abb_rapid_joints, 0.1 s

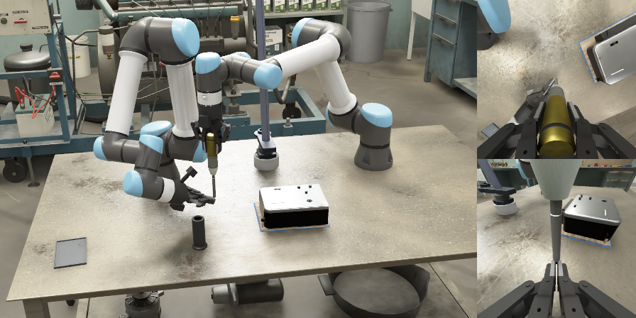R joints -27 10 133 88 52 23, 373 -264 74, -30 84 -45, 94 34 0, 2. L joints 55 31 62 94 90 25, 364 -241 264, 1 0 -100, 49 87 1, 37. Camera 2127 -376 1045, -90 11 -43, 14 99 -3
T_ROB_R: MoveAbsJ [-26.7,10.4,133.3,88.4,52.4,23.3], vmax, fine, tool0;
T_ROB_R: g_MoveTo 2.0;
T_ROB_L: MoveAbsJ [54.9,31.5,61.8,93.6,90.4,25.2], vmax, fine, tool0;
T_ROB_L: g_MoveTo 36.8;

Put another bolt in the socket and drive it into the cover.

T_ROB_R: MoveAbsJ [-26.7,10.4,133.3,88.3,52.4,23.3], vmax, fine, tool0;
T_ROB_R: g_MoveTo 0.2;
T_ROB_L: MoveAbsJ [54.9,31.4,61.8,93.6,90.6,25.3], vmax, fine, tool0;
T_ROB_L: g_MoveTo 26.9;
